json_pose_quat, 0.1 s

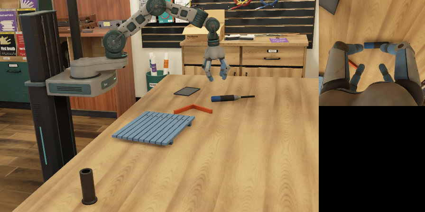R 685 228 899, 7 2 -100, 90 -42 6, 70, tips 0 -44 157, 44 0 157, 0 45 157, -45 0 157. Base. Camera 994 -1666 1400, -30 90 -32, 95 30 -5
{"arm": {"position": [0.685, 0.228, 0.899], "rotation": [0.009, 0.843, 0.537, 0.038], "gripper": 0.070, "thumb": [0.000, -0.044, 0.157], "index": [0.044, 0.000, 0.157], "middle": [0.000, 0.045, 0.157], "ring": [-0.045, 0.000, 0.157]}, "base": [0.000, 0.000, 0.000]}

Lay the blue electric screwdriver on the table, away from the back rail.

{"arm": {"position": [0.680, 0.227, 0.901], "rotation": [0.001, 0.843, 0.537, 0.001], "thumb": [0.000, -0.043, 0.157], "index": [0.043, 0.000, 0.157], "middle": [0.000, 0.044, 0.157]}}
